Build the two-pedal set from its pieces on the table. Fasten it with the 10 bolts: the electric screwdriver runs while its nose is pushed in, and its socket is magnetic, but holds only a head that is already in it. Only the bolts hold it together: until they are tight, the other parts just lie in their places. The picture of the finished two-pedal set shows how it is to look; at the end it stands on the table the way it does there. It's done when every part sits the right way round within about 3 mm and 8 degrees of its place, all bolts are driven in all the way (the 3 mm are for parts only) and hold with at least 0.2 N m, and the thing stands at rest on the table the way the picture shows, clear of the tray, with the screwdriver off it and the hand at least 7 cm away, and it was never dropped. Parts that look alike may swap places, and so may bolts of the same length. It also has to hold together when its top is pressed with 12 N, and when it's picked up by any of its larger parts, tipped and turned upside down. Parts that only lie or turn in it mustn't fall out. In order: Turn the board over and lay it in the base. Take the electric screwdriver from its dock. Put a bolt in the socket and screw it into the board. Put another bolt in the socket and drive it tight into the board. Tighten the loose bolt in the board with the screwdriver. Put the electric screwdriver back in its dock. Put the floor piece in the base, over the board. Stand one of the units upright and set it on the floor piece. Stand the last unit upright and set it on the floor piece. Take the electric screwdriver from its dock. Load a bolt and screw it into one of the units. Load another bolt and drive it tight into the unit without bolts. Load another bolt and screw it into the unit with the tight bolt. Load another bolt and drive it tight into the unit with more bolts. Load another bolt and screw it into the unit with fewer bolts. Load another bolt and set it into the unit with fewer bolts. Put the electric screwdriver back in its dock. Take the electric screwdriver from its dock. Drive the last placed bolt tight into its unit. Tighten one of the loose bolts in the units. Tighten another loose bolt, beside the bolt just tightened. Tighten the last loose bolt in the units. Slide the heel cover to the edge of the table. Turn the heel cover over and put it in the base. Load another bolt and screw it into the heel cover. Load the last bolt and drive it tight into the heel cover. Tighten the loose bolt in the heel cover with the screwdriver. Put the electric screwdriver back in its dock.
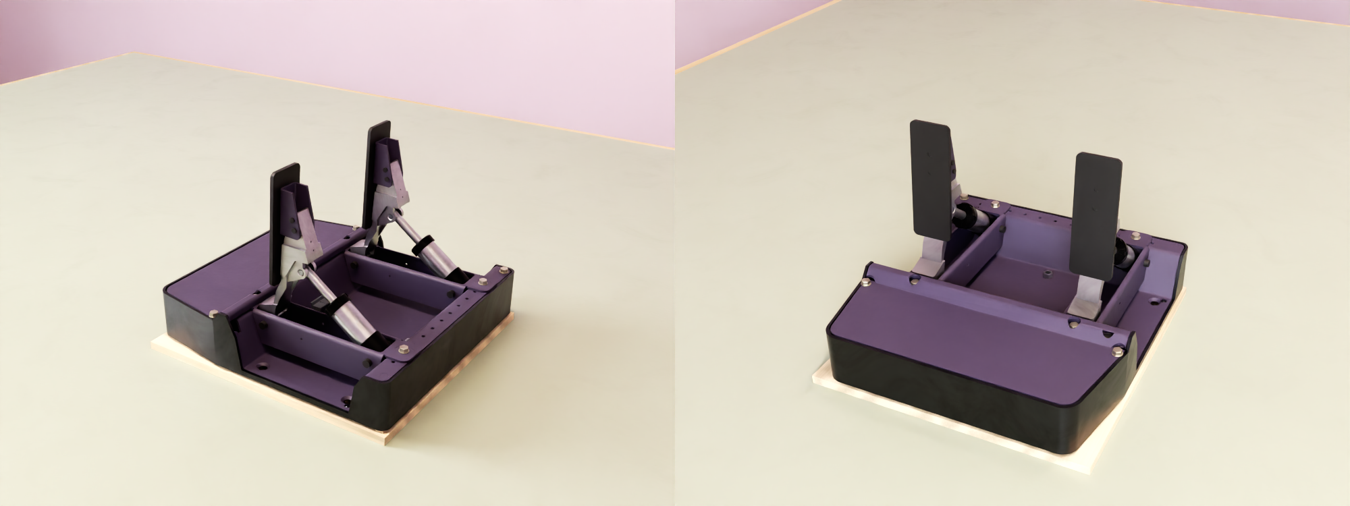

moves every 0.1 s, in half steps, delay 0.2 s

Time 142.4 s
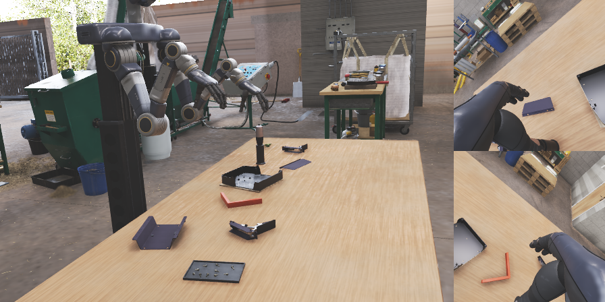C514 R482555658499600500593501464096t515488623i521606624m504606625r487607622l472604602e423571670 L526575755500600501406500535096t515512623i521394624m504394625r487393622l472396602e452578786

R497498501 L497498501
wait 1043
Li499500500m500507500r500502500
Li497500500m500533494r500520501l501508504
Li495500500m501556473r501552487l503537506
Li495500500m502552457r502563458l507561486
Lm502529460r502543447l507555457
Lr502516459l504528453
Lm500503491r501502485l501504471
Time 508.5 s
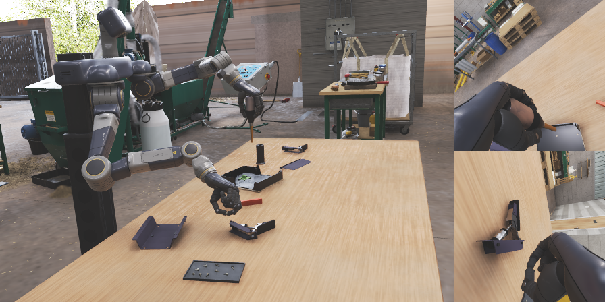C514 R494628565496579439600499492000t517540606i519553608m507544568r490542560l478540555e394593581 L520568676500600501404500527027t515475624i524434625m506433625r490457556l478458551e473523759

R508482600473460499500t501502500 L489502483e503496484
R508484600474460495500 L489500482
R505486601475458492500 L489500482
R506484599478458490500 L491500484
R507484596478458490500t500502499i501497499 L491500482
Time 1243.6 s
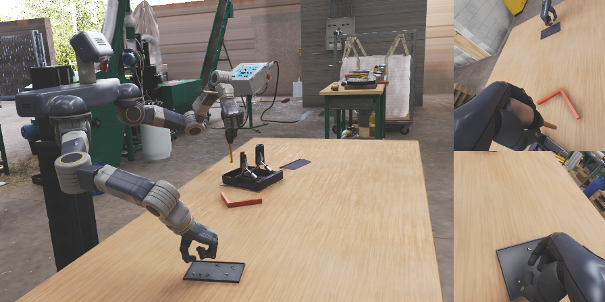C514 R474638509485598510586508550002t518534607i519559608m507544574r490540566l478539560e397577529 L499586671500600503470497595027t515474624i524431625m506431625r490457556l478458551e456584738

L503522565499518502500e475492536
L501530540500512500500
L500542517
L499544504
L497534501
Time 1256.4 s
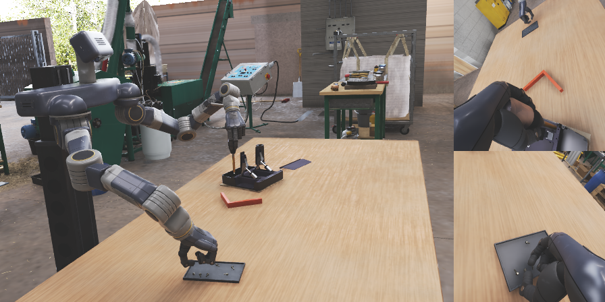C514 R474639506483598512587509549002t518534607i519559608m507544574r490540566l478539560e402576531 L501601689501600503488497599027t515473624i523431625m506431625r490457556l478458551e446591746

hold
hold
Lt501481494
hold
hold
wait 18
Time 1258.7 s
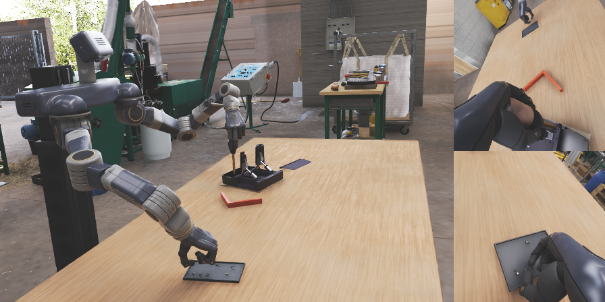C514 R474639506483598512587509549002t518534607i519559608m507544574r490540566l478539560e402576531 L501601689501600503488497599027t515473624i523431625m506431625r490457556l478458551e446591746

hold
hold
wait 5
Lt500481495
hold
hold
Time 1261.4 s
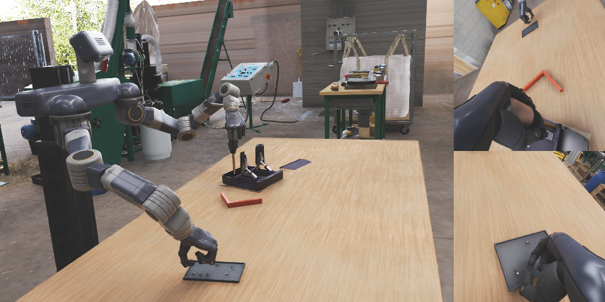C514 R474639506483598512587509549002t518534607i519559608m507544574r490540566l478539560e402576531 L501601689501600503488497599027t515473624i523431625m506431625r490457556l478458551e446591746

hold
hold
hold
hold
hold
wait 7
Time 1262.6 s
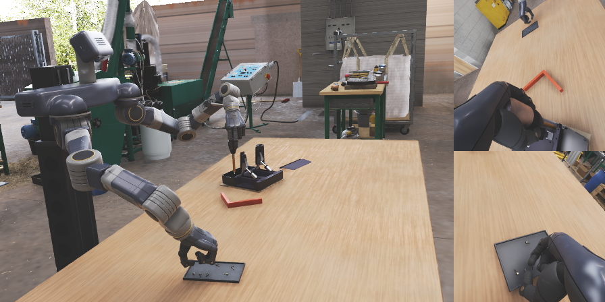C514 R474639506483598512587509549002t518534607i519559608m507544574r490540566l478539560e402576531 L501601689501600503488497599027t515473624i523431625m506431625r490457556l478458551e446591746

hold
hold
hold
hold
hold
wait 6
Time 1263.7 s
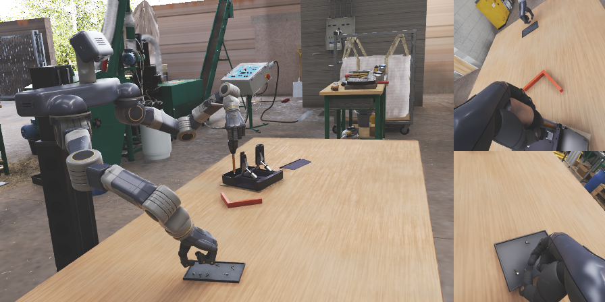C514 R474639506483598512587509549002t518534607i519559608m507544574r490540566l478539560e402576531 L501601689501600503488497599027t515473624i523431625m506431625r490457556l478458551e446591746

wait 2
L497502501
L497506503
L496510505
L497510503
L497508501
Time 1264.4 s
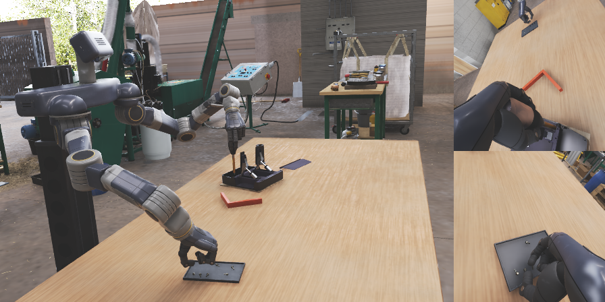C514 R474639506483598512587509549002t518534607i519559608m507544574r490540566l478539560e402576531 L501602689501600503488497599027t515473624i523431625m506431625r490457556l478458551e446592746

L500504500t502481494
L499502502e501494503
L497500501
L497500501500500500500
L497502501
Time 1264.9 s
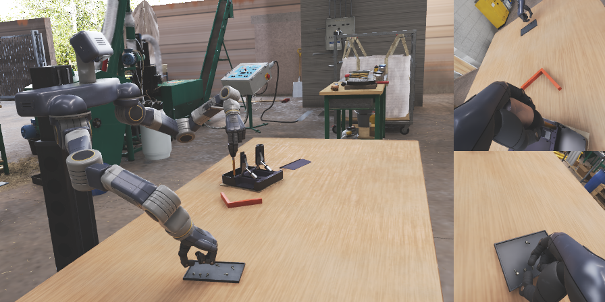C514 R474639506483598512587509549002t518534607i519559608m507544574r490540566l478539560e402576531 L501605689500600503488497599027t515473624i523431625m506431625r490457556l478458551e445593747

hold
hold
hold
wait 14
L497498501
L497500501
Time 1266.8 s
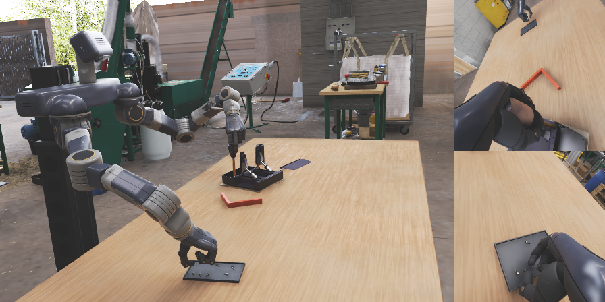C514 R474639506483598512587509549002t518534607i519559608m507544574r490540566l478539560e402576531 L501606689500600503488497599027t515473624i523431625m506431625r490457556l478458551e445593747

hold
L497500501
L497500501
L497502501
hold
hold
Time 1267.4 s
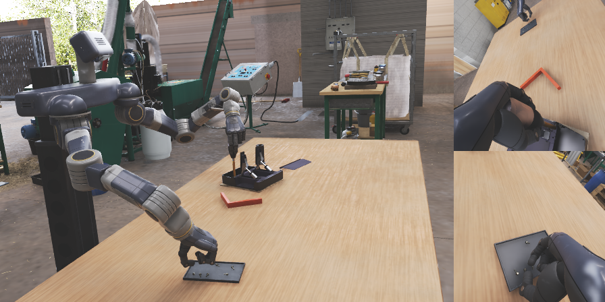C514 R474639506483598512587509549002t518534607i519559608m507544574r490540566l478539560e402576531 L501606689501600503488498599027t515473624i523431625m506431625r490457556l478458551e444594747

hold
hold
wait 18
Lt502482495
hold
hold
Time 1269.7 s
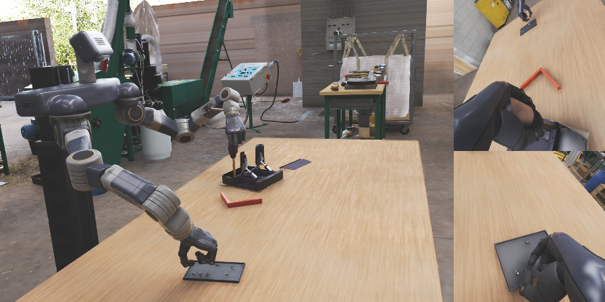C514 R474639506483598512587509549002t518534607i519559608m507544574r490540566l478539560e402576531 L501606689501600503488497599027t515473624i523431625m506431625r490457556l478458551e444594747

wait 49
Lt501482495
hold
hold
hold
hold
hold
hold
hold
hold
hold
hold
hold
hold
hold
hold
hold
hold
hold
hold
hold
hold
hold
hold
Lt502482495
hold
hold
hold
hold
hold
hold
hold
hold
hold
hold
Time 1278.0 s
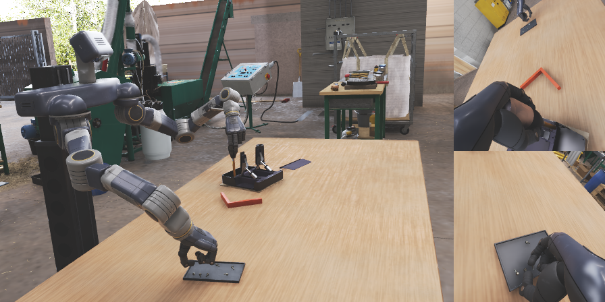C514 R474639506483598512587509549002t518534607i519559608m507544574r490540566l478539560e402576531 L501606689501600503488497599027t515473624i523431625m506431625r490457556l478458551e444594747

hold
Lt502475492i499512496m500511496
L499502502t504465486i499518494m500516493
L499504502
L497506501t504464485i498519494m499518493
L497508501
L497508501t505464485
L499508502m500517493
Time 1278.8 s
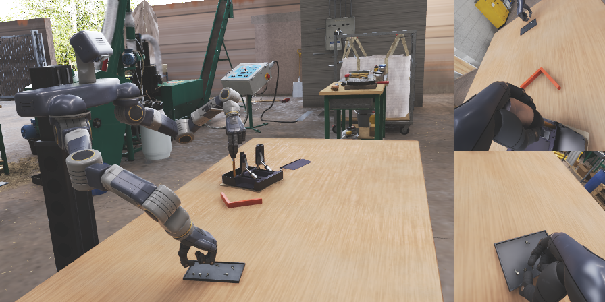C514 R474639506483598512587509549002t518534607i519559608m507544574r490540566l478539560e402576531 L501607689501600503488497599026t515473624i524432625m507432625r490457556l478458551e444594747

L499510502
L499510502
L497510501
L497510501
L497512501
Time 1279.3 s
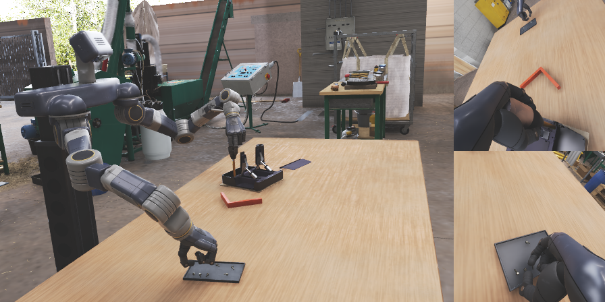C514 R474639506483598512587509549002t518534607i519559608m507544574r490540566l478539560e402576531 L501608689501600503488498599026t515473624i524432625m506432624r490457556l478458551e444595747

L499514502
hold
hold
L499514504
hold
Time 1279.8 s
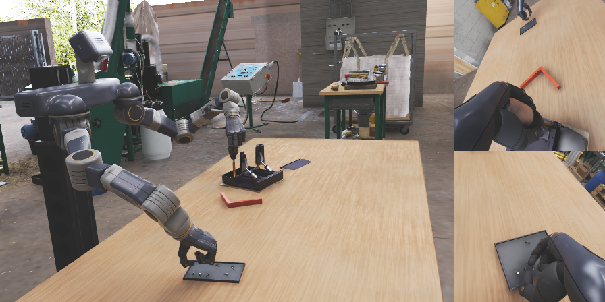C514 R474639506483598512587509549002t518534607i519559608m507544574r490540566l478539560e402576531 L501608689501600503488498599026t515473624i524432625m506432624r490457556l478458551e444595747

Lt506464484
hold
hold
Lt505464485
hold
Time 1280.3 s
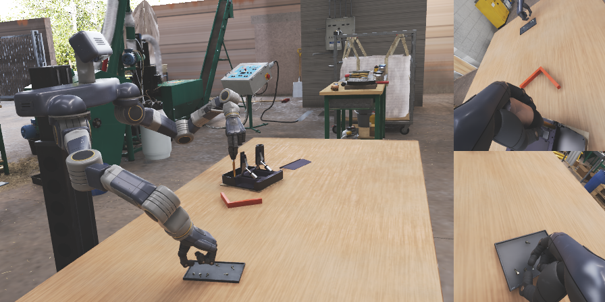C514 R474639506483598512587509549002t518534607i519559608m507544574r490540566l478539560e402576531 L501608689501600503488498599026t515473624i524432625m506432624r490457556l478458551e444595747

hold
hold
hold
hold
hold
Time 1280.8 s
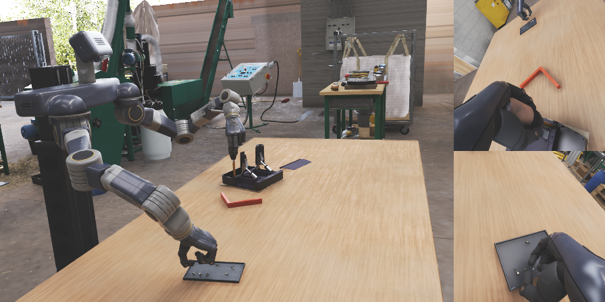C514 R474639506483598512587509549002t518534607i519559608m507544574r490540566l478539560e402576531 L501608689501600503488498599026t515473624i524432625m506432624r490457556l478458551e444595747

hold
hold
hold
hold
hold
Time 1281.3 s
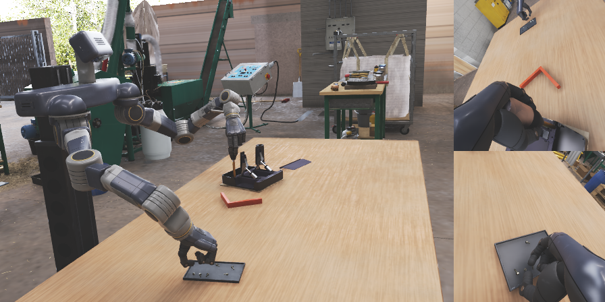C514 R474639506483598512587509549002t518534607i519559608m507544574r490540566l478539560e402576531 L501608689501600502488498599026t515473624i524432625m506432624r490457556l478458551e444595747

Lm499517494
Lm500514495
Lt494464484
Lt491464484i498520493m501511495
hold
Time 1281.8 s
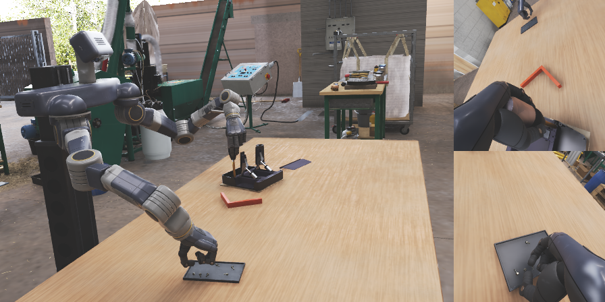C514 R474639506483598512587509549002t518534607i519559608m507544574r490540566l478539560e402576531 L501608689502600503487498599024t526473624i523431625m505436624r490457556l478458551e444595747

Li497519494m500515494
Lt501464485
hold
hold
hold
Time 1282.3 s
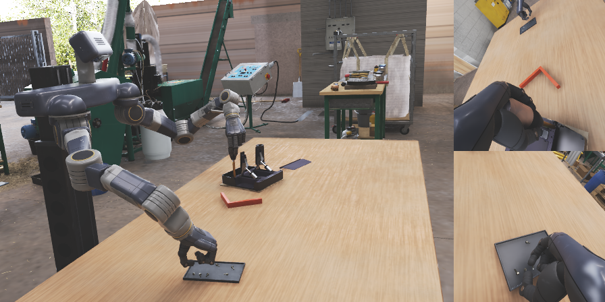C514 R474639506483598512587509549002t518534607i519559608m507544574r490540566l478539560e402576531 L501608689501600503487498599026t515473624i523432625m506432624r490457556l478458551e444595747

hold
hold
hold
R499500504 Lt502469488i498515495m500513495
R499502504 L499504502t501472490i498514496m500512496
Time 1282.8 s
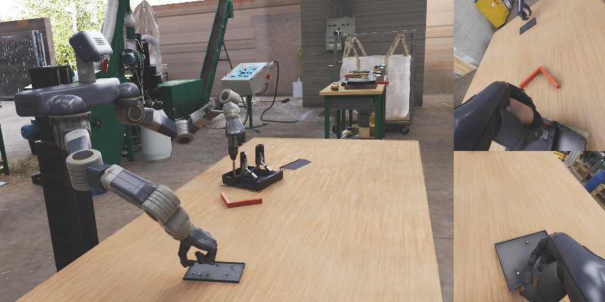C514 R474639506483598512587509549002t518534607i519559608m507544574r490540566l478539560e402576531 L501608689501600503488497599026t515473624i523432625m506432624r490457556l478458551e444595747

R496504505 L498500499t501474492i498512497m500510497
R495506507500498500500 L498498499t500478493i499511497m500509497
R495508509 L497498501t500489498i499505499m500504499
R495508509 Lt500500499i500499500m500499500
R494508506 L497500501t500501500i500498500m500498500
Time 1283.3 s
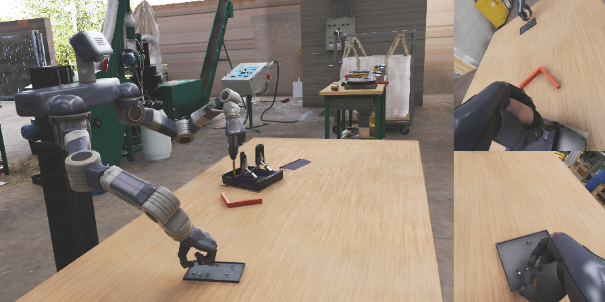C514 R473640507483598512587509549002t518534607i519559608m507544574r490540566l478539560e401577531 L501608689500600503488497599027t515474624i523432625m506432625r490457556l478458551e444595747

R494508506 L499500502t500502500i500497500m500497500
R494510506500498500500 Lt500501500
R493510508 Li500500501m500500501r500502505l500502504
R494508506 Lt500499500i500503501m500504501r500502510l501503509
R494506504 Lt500499500i500504500
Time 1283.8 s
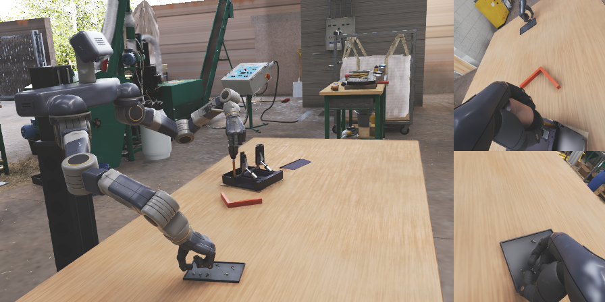C514 R472643509482598512586509550002t518534607i519559608m507544574r490540566l478539560e399579530 L501607689500600503488497599033t515477624i524429625m506429625r490457556l478458551e444595747

R496506505 Li500506500m500505500
R497506503 Lt500497499i500502499m500502499
R497506503 Lt501489498i499505499m500504498r500500499l500499498
R499504504 Lt502481496i499508498m500507497r500500497l500500497
R499504504 L497494501t502479495i499509498m500509497l501500497
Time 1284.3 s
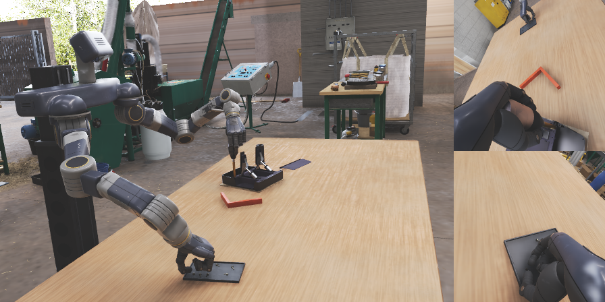C514 R471645509482598512586509550002t518534607i519559608m507544574r490540566l478539560e398580530 L501608689500600503488497599030t515477624i524432626m506432626r490459566l479461560e444595747

R497504501 L497486501i499510498m500509497r500500497l501500497
R497506501 L498474499t501480494i499511497r500500497
R497504501 L498460499m500510496l500500498
R497504501 L497460501r500500497l500500498
Ri499501500 L497468501t502480494i498510497l500500498
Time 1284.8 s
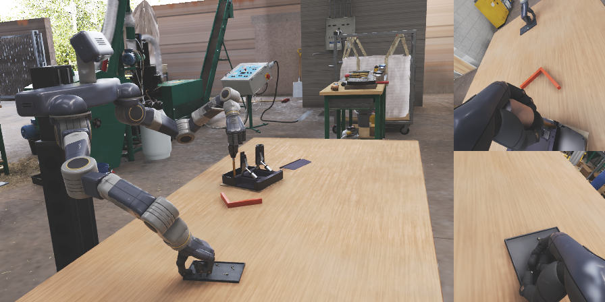C514 R471647510483598512586509550002t518534607i519559608m507544574r490540566l478539560e398581530 L501604689500600503488497599027t515475624i524433626m506432625r490459561l479461555e446592747

R497504501 L498480499r500499497l500499498
R497504501 Ll500499498
Lr500499498
Ri499502502 Lr500499498l500499499
Ll500499499
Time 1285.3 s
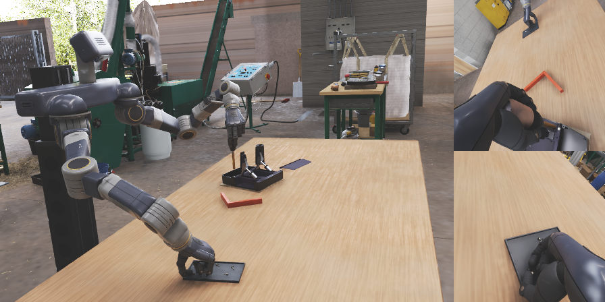C514 R471647510483598512586509550002t518534607i518559607m507544574r490540566l478539560e398581531 L501599689500600503488497599027t515475624i524433625m506433625r490459558l479460552e447590746

hold
Lr499499499l500499499
hold
Ri499503503
Lm499509497
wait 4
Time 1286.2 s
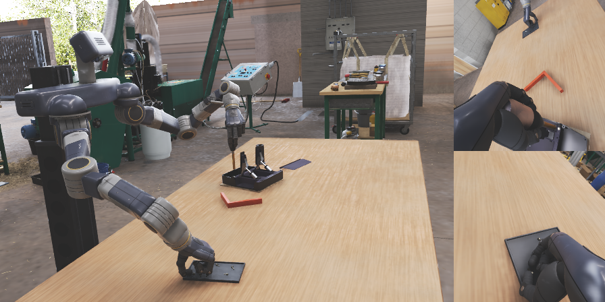C514 R471647510483598512586509550002t518534607i518559608m507544574r490540566l478539560e398581531 L501599689500600503488497599027t515475624i524433625m506433625r489457556l478458551e447590746

Ri499504503
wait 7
Ri499505503
hold
hold
hold
Rt500502499i500499500
Rt500504498i500496498m500500498r500500498l501500498
Rt500504498i501496498m500500497r500500497l501500497
Rt500503499m500500497r500500497
Rt500502499i500498500m500500497r500500497l500500497
Rm500500497r500500497
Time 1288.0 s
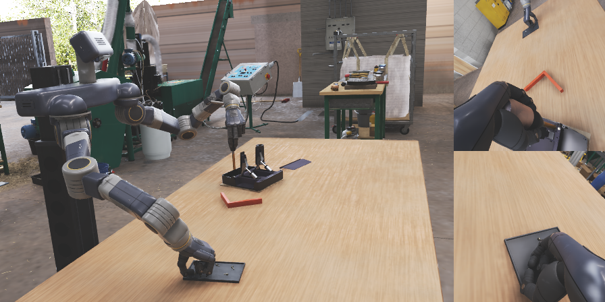C514 R472648510483598512586509550000t518538605i519556606m507544571r490540563l479539557e398581531 L501599689500600503488497599027t515475624i524433625m506433625r489457556l478458551e447590747

Rt500502500i500498500m500500497l500500498
Rt500502500i500498500m500500497r500500497l501501498
Ri500498500m500500497l501501498
Rt500502500i500498500m500500497r500501497l500501498
Rm500500497l500500498
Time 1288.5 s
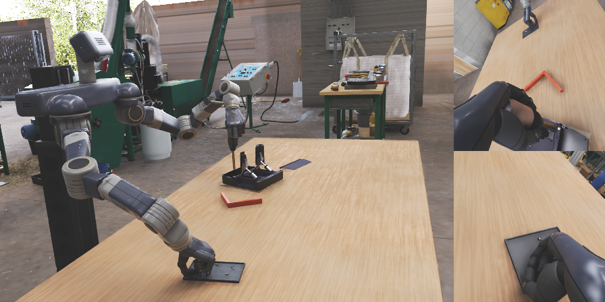C514 R472648510483598512586509550000t518540605i519554606m507544567r490540560l479540554e398581531 L501599689500600503488497599027t515475624i524433625m506433625r489457556l478458551e447590747

Rt500502499i500497499l500500498
Rt500503499m500501498r500501499l500501498
hold
Rr500501499
Rr499501499
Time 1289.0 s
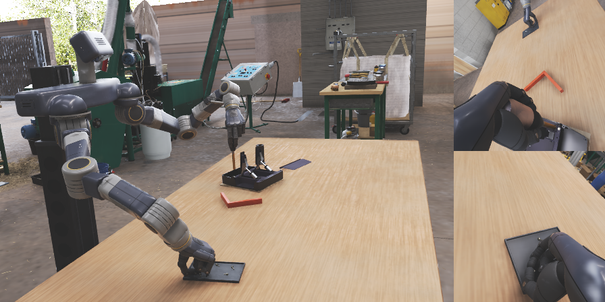C514 R472648510483598512586509550000t518540605i519554607m507545563r490541557l478541551e398581531 L501599689500600503488497599027t515475624i524433625m506433625r489457556l478458551e447590747

hold
Rr500501499
hold
Lt502479494
hold
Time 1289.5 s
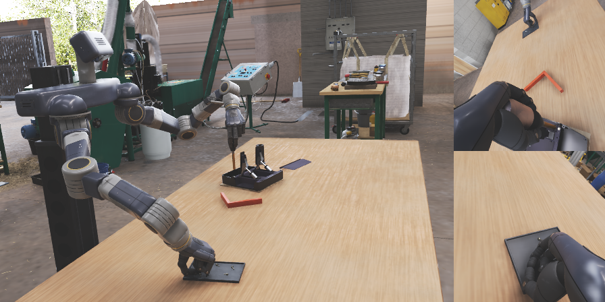C514 R472648510483598512586509550000t518541605i519554607m507545563r490542556l478542551e398581531 L501599689500600503488497599027t515475624i524433625m506433625r489457556l478458551e447590747

R496500501t500502499r499500501l500500501
R496498501t500501500i500498500m500500501
R496494501m500500502r500500502l500500502
R497492501l501499502
R497488501t500502499m500499502r500499502e503488497
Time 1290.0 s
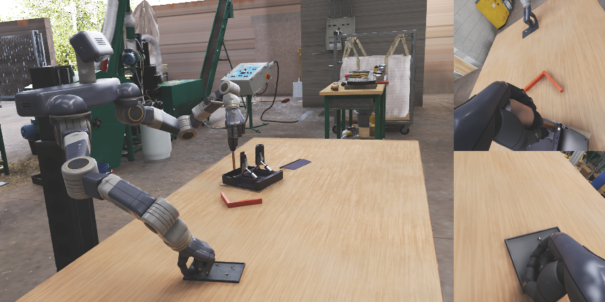C514 R471647510482598512586509550000t518540606i519553607m507545564r490542557l478542552e398581530 L501599689500600503488497599027t515475624i524433625m506433625r489457556l478458551e447590747

R497486503m500499502
R497482503l500500501
R499482502m500500502r500500501
R499488502
hold
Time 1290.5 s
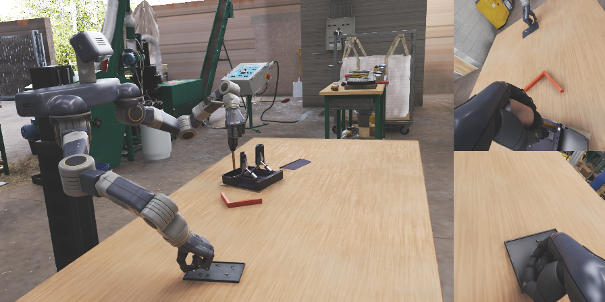C514 R471644510482598512586509550000t518540606i519553607m507544566r490542559l478541554e397579529 L501599689500600503488497599027t515475624i524433625m506433625r489457556l478458551e447590747

Rr500500501
hold
Rl501499501
hold
Li498511497
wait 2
Lm501509497
hold
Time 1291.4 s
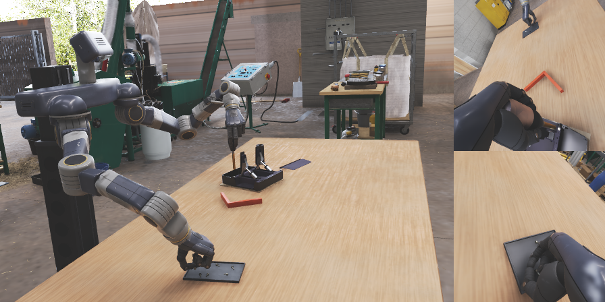C514 R471643510482598512586509550000t518540606i519553607m507544567r490542561l479540555e397579529 L501599689500600503488497599027t515475624i523433625m506433625r489457556l478458551e447590747

hold
hold
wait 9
Rt500501500
hold
Li499510497
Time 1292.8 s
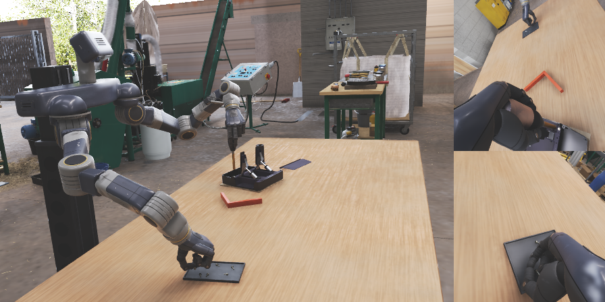C514 R471643510482598512586509550000t518540606i519553607m507544567r490542561l479540555e397579529 L501599689500600503488497599027t515475624i524433625m507432625r489457556l478458551e447590747

hold
Lm499509497
R497494501 L497494497
R497484501 L495490484500494500500e505492498
R499474508497498497500 L494486468500488500500
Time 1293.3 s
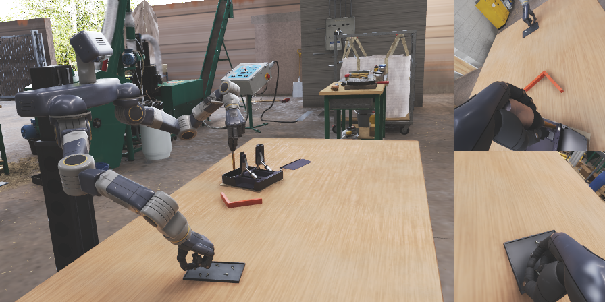C514 R471643510482598512586509550000t518540606i519553608m507544567r490542561l479540555e397579529 L501599689500600503488497599027t515475624i524433625m506432625r489457556l478458551e447590747

R501468528491496490500 L493484458500484500500
R501468545484494484500 L492480451500482500500
R502470562480492478500 L491480446500482500500
R506474576476490473500e426500487 L492480444498480499500e520486484
R507476589473488467500 L491478442500478500500
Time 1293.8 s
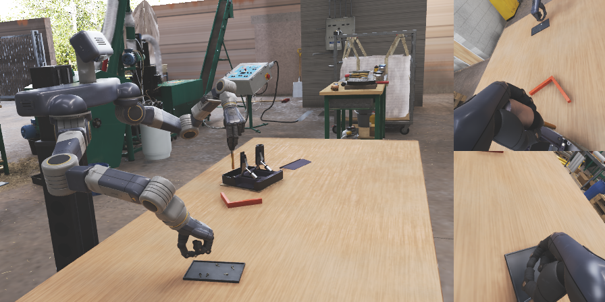C514 R472637516491600503585507553000t518540606i519553608m507544567r490542561l479540555e387577526 L500595679500600503475497597027t515475624i524433625m506432625r489457556l478458551e450589744

R508472598470486464500e440496496 L491474435500476500500
R508470604466486463500 L491472429498474499500
R508472606466484463500 L490474425498474499500
R508474606469484462500 L491476427500474500500
R507476602468484464500 L494480432500476500500
